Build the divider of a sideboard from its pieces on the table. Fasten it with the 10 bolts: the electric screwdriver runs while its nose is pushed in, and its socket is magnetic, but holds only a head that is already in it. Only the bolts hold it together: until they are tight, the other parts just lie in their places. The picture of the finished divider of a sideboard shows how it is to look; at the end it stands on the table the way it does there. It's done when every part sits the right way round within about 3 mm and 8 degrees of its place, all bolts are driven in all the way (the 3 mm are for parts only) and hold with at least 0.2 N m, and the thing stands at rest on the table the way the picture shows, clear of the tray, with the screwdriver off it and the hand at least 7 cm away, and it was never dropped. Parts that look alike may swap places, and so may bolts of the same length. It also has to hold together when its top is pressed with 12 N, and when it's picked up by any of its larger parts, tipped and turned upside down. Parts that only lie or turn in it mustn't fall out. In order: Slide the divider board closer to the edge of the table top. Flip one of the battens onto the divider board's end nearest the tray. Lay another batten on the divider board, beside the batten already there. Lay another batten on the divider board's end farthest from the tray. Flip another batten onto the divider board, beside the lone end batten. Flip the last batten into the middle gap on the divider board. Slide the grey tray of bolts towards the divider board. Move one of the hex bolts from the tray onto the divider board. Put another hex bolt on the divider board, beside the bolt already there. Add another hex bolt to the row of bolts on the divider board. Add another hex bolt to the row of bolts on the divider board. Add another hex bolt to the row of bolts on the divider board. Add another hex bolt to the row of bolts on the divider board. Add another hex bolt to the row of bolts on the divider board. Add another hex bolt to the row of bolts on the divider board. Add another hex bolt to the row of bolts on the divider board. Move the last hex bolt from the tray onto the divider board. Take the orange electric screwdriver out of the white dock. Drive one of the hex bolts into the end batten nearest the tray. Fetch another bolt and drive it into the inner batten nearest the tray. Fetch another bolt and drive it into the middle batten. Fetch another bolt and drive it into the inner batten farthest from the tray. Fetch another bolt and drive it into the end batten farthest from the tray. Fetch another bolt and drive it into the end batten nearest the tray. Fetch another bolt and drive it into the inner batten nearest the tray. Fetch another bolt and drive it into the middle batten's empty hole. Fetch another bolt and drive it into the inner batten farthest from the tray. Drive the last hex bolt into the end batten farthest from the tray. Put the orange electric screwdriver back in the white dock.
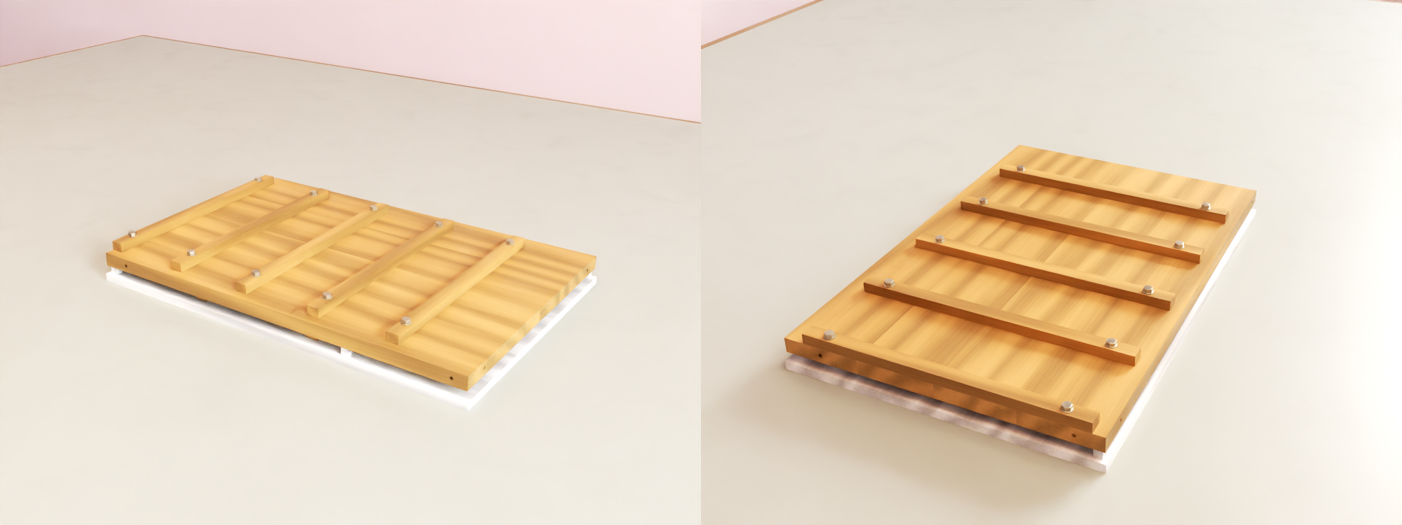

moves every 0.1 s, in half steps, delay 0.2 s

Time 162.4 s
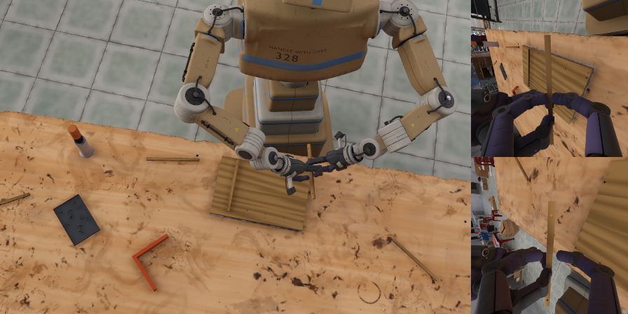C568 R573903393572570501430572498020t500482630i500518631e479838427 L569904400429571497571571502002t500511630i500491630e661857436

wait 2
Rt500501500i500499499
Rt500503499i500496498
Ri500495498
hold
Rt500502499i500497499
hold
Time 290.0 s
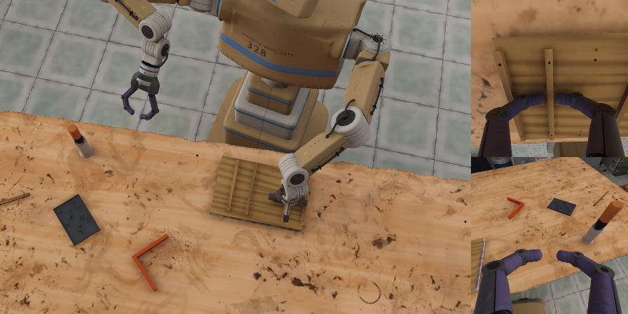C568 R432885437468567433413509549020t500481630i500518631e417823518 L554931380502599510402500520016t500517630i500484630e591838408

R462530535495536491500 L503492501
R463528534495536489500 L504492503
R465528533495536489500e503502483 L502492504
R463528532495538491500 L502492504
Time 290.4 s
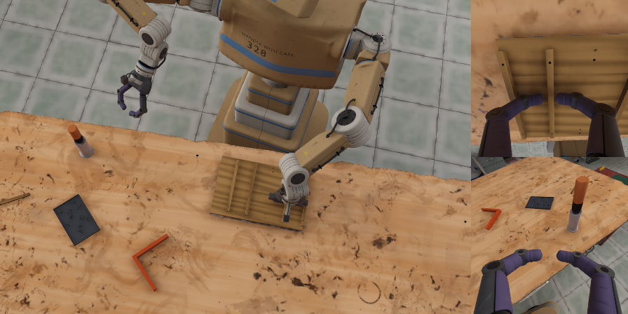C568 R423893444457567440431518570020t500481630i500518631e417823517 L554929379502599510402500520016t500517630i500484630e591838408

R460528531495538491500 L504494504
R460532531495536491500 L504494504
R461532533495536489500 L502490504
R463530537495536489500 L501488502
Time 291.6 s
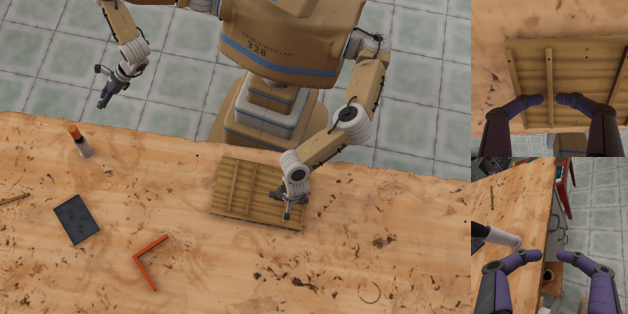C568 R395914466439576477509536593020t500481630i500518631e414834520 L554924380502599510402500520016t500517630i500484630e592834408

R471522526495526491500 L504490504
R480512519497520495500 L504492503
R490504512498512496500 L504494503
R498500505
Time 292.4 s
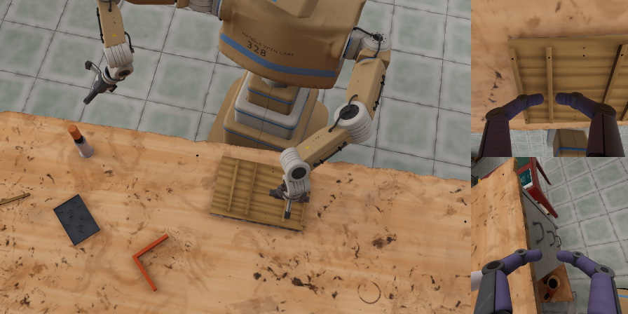C568 R385922474441581491539537584020t500481630i500518631e413838523 L554921380502599510402500520016t500517630i500484630e592832409

B500499501
B499495503
B498489508
B497483513
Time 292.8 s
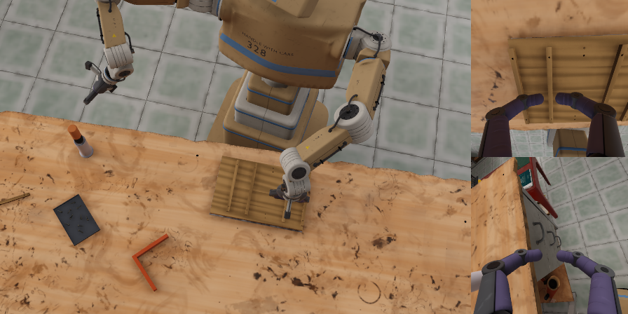C568 R385922474441580491539537584020t500481630i500518631e413838523 L554921380502599510402500520016t500517630i500484630e592832409

B496476517
B496470522
B495464527
B494459530
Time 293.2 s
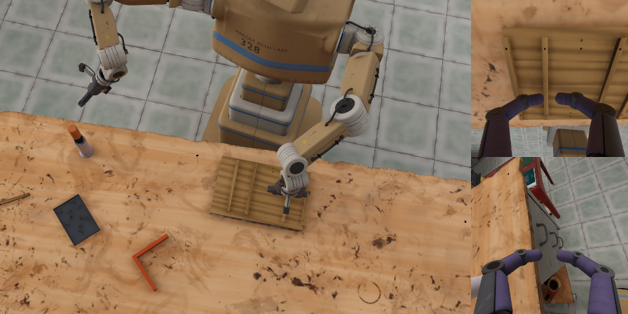C568 R379922471442580489535537586020t500481630i500518631e406838521 L552921385501599510401500516016t500517630i500484630e589832414

B493455533
R501496502 B493451537
B493446540
B492442543
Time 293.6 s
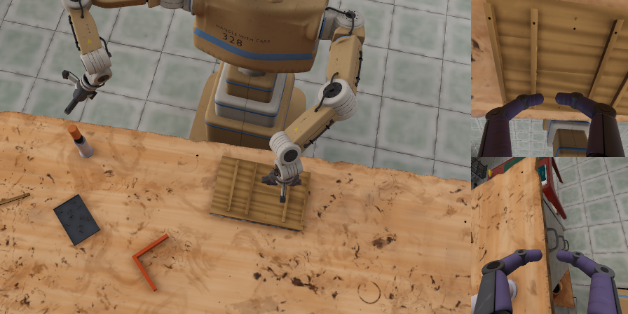C568 R367922463443580483526537589020t500481630i500518631e390838516 L548921394500599511400500506016t500517630i500484630e582832426

B492438546
B492437546
B491434548
B491433550
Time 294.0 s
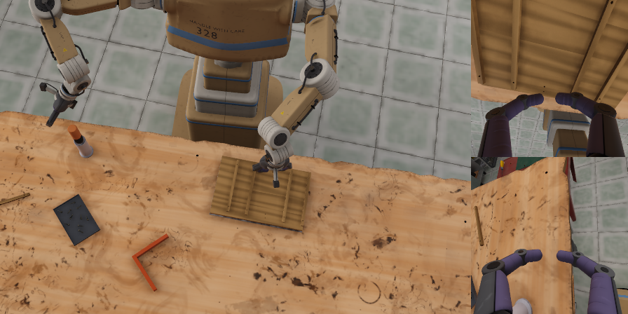C568 R352922451446580476514537592020t500481630i500518631e369838507 L540921406499599510400500493016t500517630i500484630e571832442

B492433550
B492433549
B491433550
B491437547
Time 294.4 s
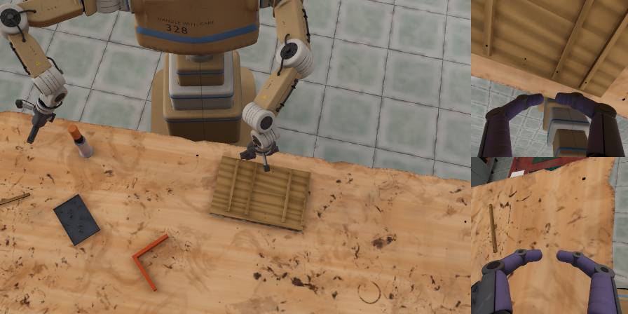C568 R337922435450580468500537593020t500481630i500518631e345838493 L530921419497599510402500478016t500517630i500484630e554832459

B492438546
B492440544
B492443541
B493447539
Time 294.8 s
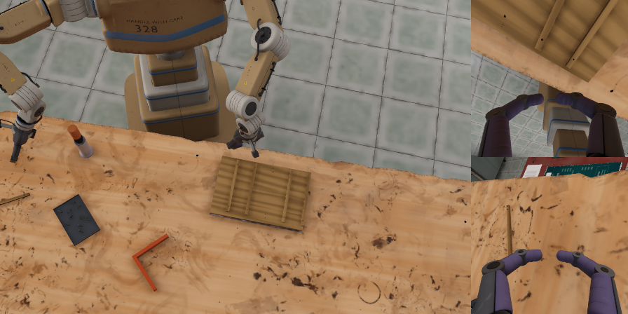C568 R325922417455580461487537592020t500481630i500518631e324838475 L518921429496599510407500464016t500517630i500484630e537832473

B494451536
B494457532
B494462528
B495467524
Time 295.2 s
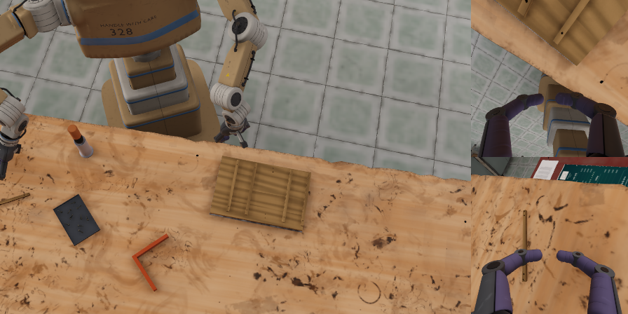C568 R317923402460581456477537590020t500481630i500518631e309838459 L507921436495599509411500454016t500517630i500484630e520832482

B496474520
B497480515
B498486510
B499492506
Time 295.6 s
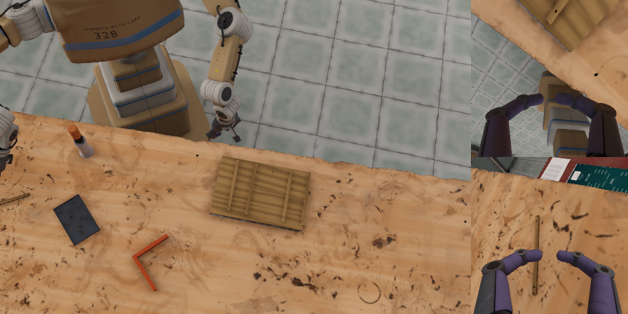C568 R313922393463581454471537588020t500481630i500518631e301837448 L501921440494599509415500448016t500517630i500484630e510832487

hold
hold
hold
hold
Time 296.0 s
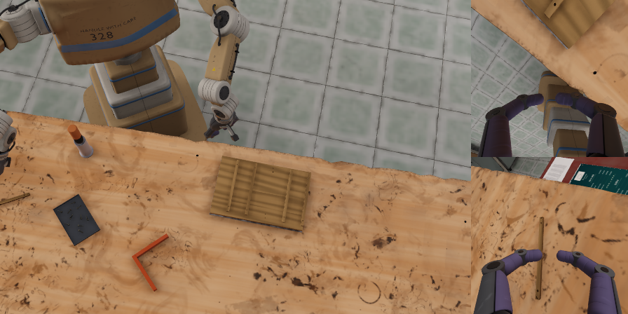C568 R312922391464580453469537588020t500481630i500518631e299837445 L499921440494599509415500447016t500517630i500484630e507832488

hold
hold
hold
hold
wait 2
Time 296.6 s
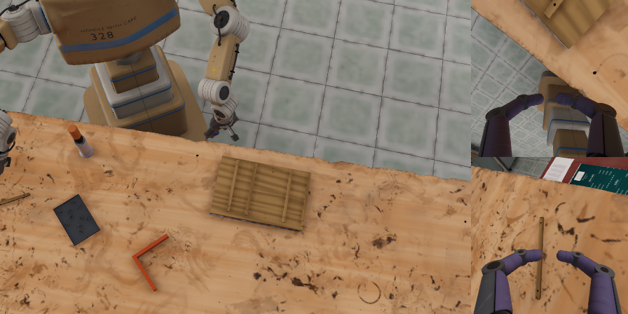C568 R312922391464580453469537588020t500481630i500518631e299838445 L499921440494599509415500447016t500517630i500484630e507832488

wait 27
Rt500501500
R503498501503500501500
R504498498505500502500i500499500
R507500492511500504500
R511504486517500507500
R512508480522498509500
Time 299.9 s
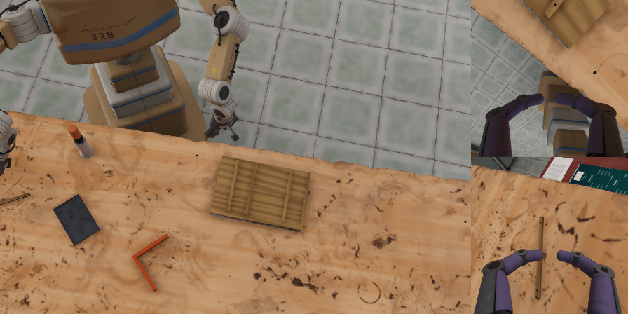C568 R313923390463581455469535588020t500482630i500518631e300837444 L499921440494599509415500447016t500517630i500484630e507832488

R515510477527498509500
R515512477528498511500
R513514478525500510500
R509516482520500508500
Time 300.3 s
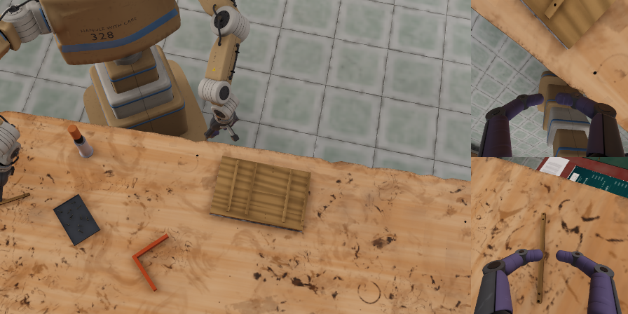C568 R315925386459585468467519592019t500482630i500517631e310836437 L499921440494599509415500447016t500517630i500484630e507832488

R507516487513498504500
R506518495507498501500
R503518501503500501500
R501512502
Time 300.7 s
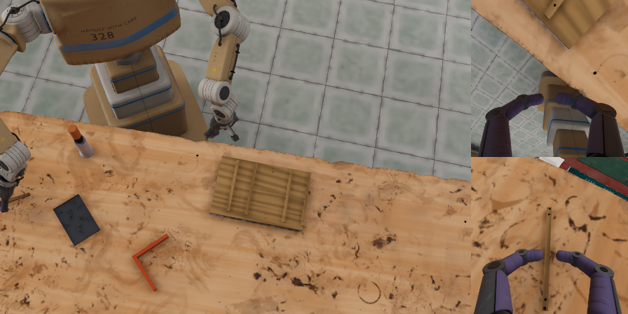C568 R317930382454587482465501594019t500482630i500517631e324839430 L499921440494599509415500447016t500517630i500484630e507832488

R501506502
hold
hold
hold
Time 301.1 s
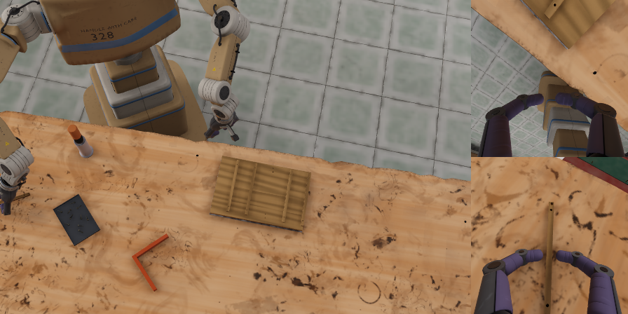C568 R317934381454587483466500594019t500482630i500517631e326841429 L499921440494599509415500447016t500517630i500484630e507832488

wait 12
R502498504
hold
R501498502
hold
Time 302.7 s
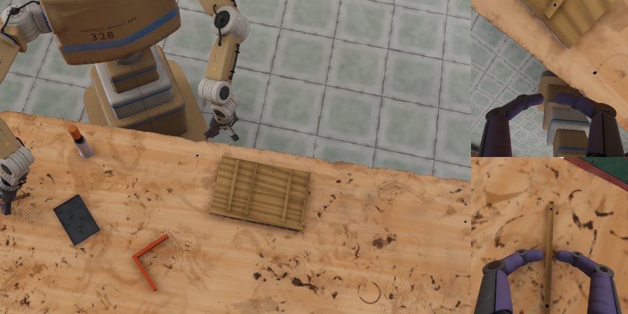C568 R317934381454587483465500594019t500482630i500517631e326842429 L499921440494599509415500447016t500517630i500484630e507832488

R502498504
hold
R500498504
R499498503
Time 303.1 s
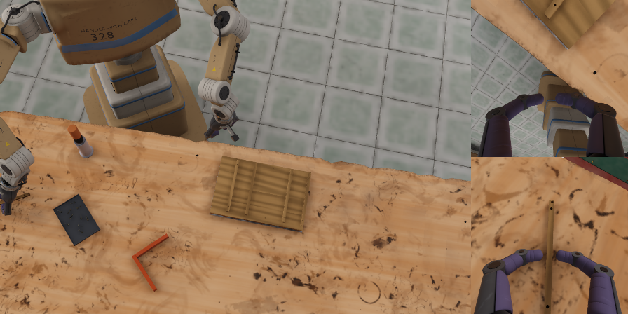C568 R317934381454587483465500594019t500482630i500517631e326842429 L499921440494599509415500447016t500517630i500484630e507832488

hold
hold
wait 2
Re497516499
hold
